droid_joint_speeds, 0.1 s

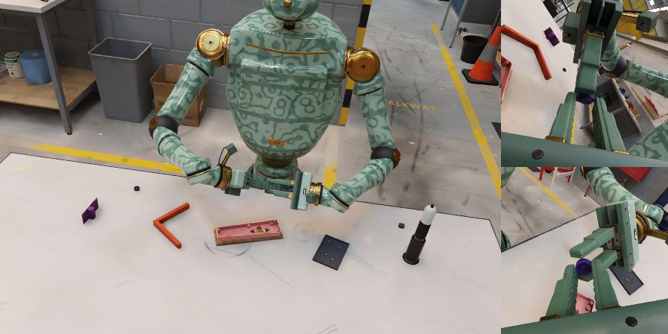R joints 51 26 -49 89 138 -95 -84, 428 -11 916, -39 82 -42, 59 57 57, 19. L joints 27 27 -35 97 136 -72 -16, 416 10 909, -9 -99 -5, -70 3 71, 21. Torso joints 297. Base. Camera 1409 75 1739, -79 -10 -61, -16 99 5

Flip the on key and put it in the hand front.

[0.02, 0.00, 0.00, -0.02, 0.02, -0.01, 0.01, 0.87, 0.00, 0.00, 0.00, 0.00, 0.00, 0.00, 0.00, 0.68, 0.000, 0.000, 0.000, 0.00]
